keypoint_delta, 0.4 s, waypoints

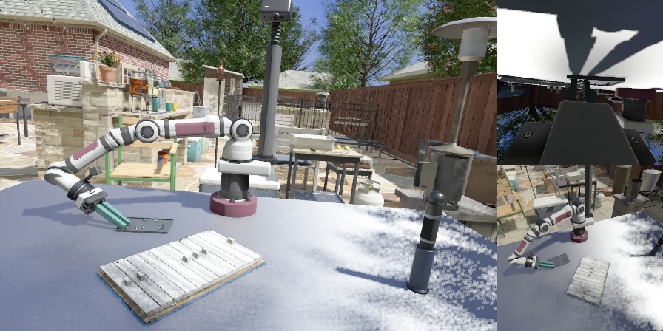R -336 379 838, 85 50 -17, 20 0 98, 11. Camera 396, 2 21 98, 100 -7 0

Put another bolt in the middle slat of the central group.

R500501501502500511498500489
